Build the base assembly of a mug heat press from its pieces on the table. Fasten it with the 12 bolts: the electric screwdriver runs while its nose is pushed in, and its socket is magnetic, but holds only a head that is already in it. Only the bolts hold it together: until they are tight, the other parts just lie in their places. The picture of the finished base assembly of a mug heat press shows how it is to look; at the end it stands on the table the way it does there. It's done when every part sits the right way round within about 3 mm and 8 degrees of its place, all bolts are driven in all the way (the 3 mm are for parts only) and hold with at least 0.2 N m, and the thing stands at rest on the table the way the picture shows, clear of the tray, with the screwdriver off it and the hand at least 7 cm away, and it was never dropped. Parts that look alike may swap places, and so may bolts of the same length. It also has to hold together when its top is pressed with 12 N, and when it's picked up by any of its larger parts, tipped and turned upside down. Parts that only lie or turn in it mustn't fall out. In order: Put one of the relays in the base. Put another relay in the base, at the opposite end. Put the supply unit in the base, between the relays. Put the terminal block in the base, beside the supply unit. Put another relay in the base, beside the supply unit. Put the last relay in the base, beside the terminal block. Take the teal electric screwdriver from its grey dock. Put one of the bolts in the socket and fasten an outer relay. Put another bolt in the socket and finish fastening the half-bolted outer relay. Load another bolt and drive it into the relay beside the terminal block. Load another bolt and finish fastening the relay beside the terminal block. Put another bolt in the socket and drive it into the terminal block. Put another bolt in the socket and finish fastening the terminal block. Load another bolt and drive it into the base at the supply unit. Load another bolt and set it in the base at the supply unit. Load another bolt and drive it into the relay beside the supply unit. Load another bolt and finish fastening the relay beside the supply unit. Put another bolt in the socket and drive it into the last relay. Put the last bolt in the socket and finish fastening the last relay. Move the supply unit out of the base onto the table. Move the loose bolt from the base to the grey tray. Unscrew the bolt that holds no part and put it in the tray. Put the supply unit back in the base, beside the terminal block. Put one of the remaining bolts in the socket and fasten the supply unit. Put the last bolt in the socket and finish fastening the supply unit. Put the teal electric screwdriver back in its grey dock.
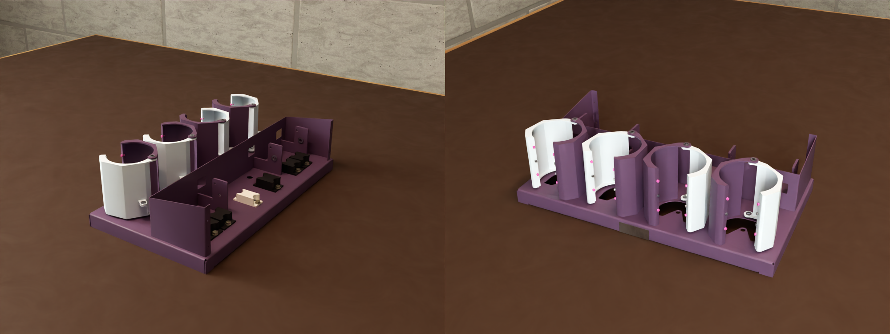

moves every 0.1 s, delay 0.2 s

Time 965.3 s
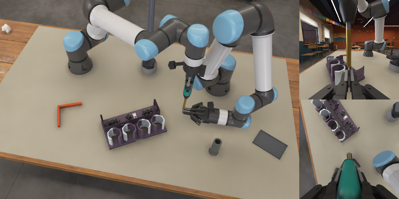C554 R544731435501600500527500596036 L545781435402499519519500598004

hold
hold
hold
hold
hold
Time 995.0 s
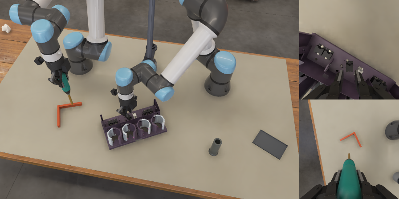C554 R407733441502600500527499596036 L473798443500600500562500578027

L500509500
L500507500
L500506500
L500504500
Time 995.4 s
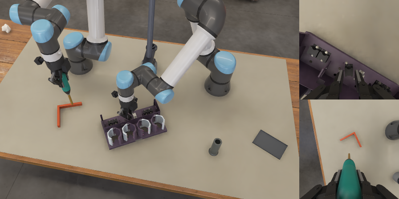C554 R407733441502600500527499596036 L474802443500600500562500578027

hold
hold
hold
hold
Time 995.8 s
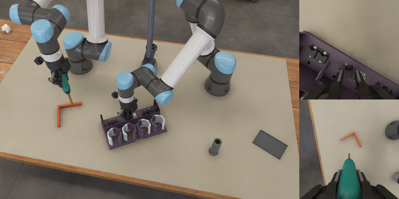C554 R407733441502600500527499596036 L474804443500600500562500578027

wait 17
L500501500500500500493
hold
hold
hold
L501500500500500500490
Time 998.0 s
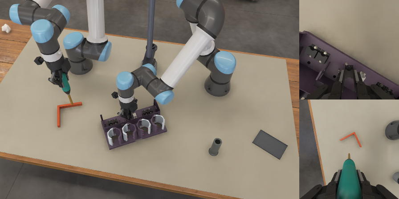C554 R407733441502600500527499596036 L474804443500600500562500578020

L501500500500500500490
L501500500500500500490
hold
hold
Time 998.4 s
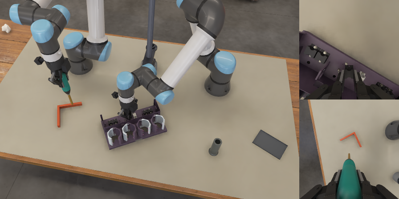C554 R407733441502600500527499596036 L474804443500600500562500578020

hold
hold
hold
hold
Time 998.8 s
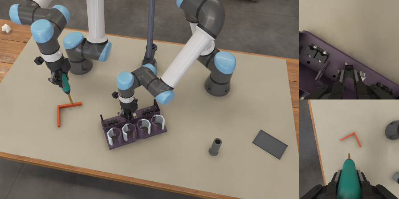C554 R407733441502600500527499596036 L474804443500600500562500578019

hold
hold
hold
hold
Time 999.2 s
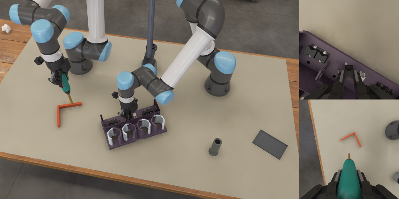C554 R407733441502600500527499596036 L474804443500600500562500578019

hold
hold
hold
hold
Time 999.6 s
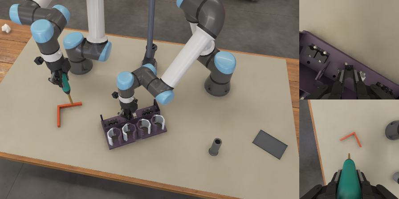C554 R407733441502600500527499596036 L474804443500600500562500578019

hold
hold
hold
hold
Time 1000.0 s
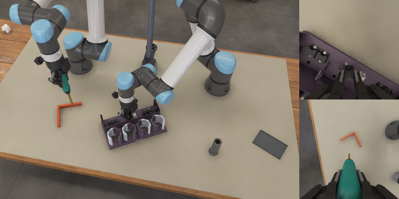C554 R407733441502600500527499596036 L474804443500600500562500578019

hold
hold
hold
hold
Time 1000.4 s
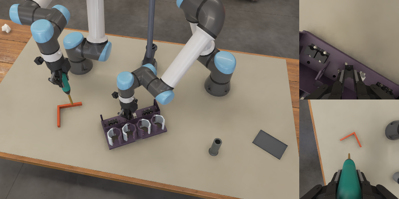C554 R407733441502600500527499596036 L474804443500600500562500578019

hold
hold
hold
hold
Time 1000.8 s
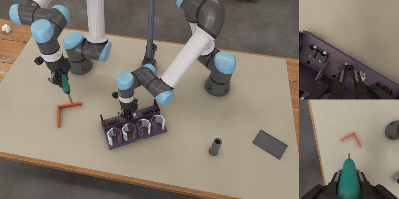C554 R407733441502600500527499596036 L474804443500600500562500578019

hold
hold
hold
hold
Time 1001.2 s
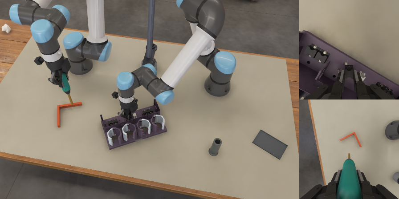C554 R407733441502600500527499596036 L474804443500600500562500578019

hold
hold
hold
hold
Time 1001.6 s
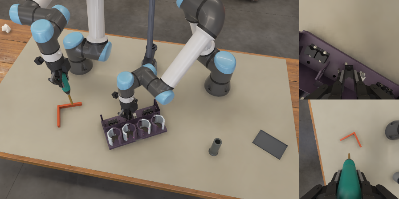C554 R407733441502600500527499596036 L474804443500600500562500578019

hold
hold
hold
hold
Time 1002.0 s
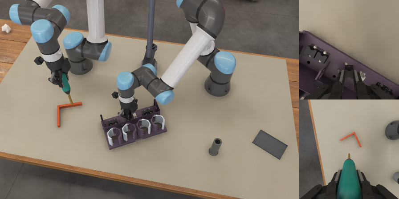C554 R407733441502600500527499596036 L474804443500600500562500578019

hold
hold
hold
hold
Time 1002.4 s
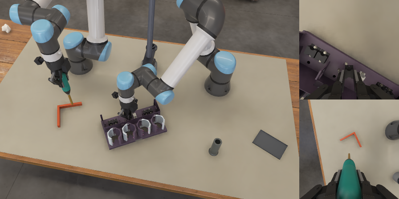C554 R407733441502600500527499596036 L474804443500600500562500578019

hold
hold
hold
hold
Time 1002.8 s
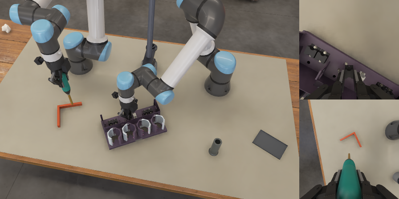C554 R407733441502600500527499596036 L474804443500600500562500578019

hold
hold
hold
hold
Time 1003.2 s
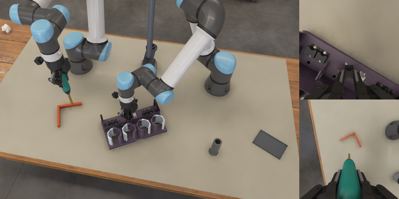C554 R407733441502600500527499596036 L474804443500600500562500578019

hold
hold
hold
hold
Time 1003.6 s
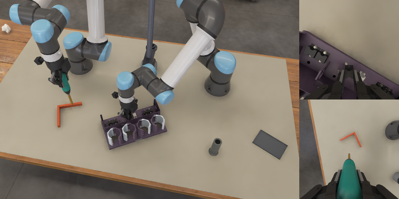C554 R407733441502600500527499596036 L474804443500600500562500578019

hold
hold
hold
hold
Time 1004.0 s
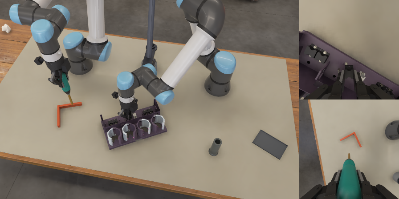C554 R407733441502600500527499596036 L474804443500600500562500578019

hold
hold
hold
hold
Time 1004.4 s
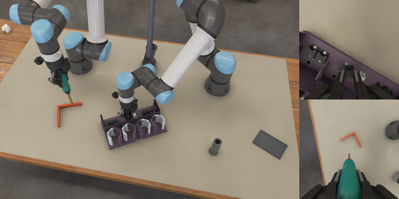C554 R407733441502600500527499596036 L474804443500600500562500578019

hold
hold
hold
R500498500500501499500
